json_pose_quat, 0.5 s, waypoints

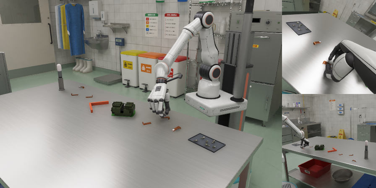R 500 174 17, -15 19 -97, 78 63 0, 7, tips 25 46 155, 25 87 157, 9 61 106, -14 57 94, -30 56 85. Base. Camera 1128 1302 598, -37 -87 -33, -92 39 -1
{"arm": {"position": [0.500, 0.174, 0.017], "rotation": [0.109, -0.429, -0.895, -0.052], "gripper": 0.007, "thumb": [0.025, 0.046, 0.155], "index": [0.025, 0.087, 0.157], "middle": [0.009, 0.061, 0.106], "ring": [-0.014, 0.057, 0.094], "little": [-0.030, 0.056, 0.085]}, "base": [0.000, 0.000, 0.000]}

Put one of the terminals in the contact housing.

{"arm": {"position": [0.496, 0.176, 0.003], "rotation": [0.110, -0.432, -0.893, -0.056], "thumb": [0.024, 0.045, 0.155], "middle": [0.008, 0.062, 0.105], "ring": [-0.015, 0.057, 0.095], "little": [-0.030, 0.055, 0.085]}}
